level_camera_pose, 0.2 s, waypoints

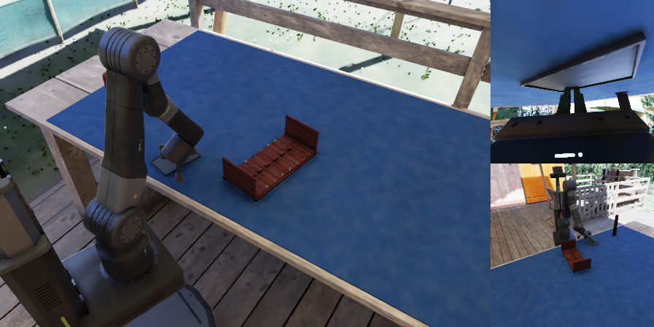R -252 939 1084, -17 62 76, -98 0 -21, 6. Base. Camera 958, -1 68 73, 100 2 0
R437735521483562576402500479006 B500500500

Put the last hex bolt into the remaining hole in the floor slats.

R437727521484562577402500479000
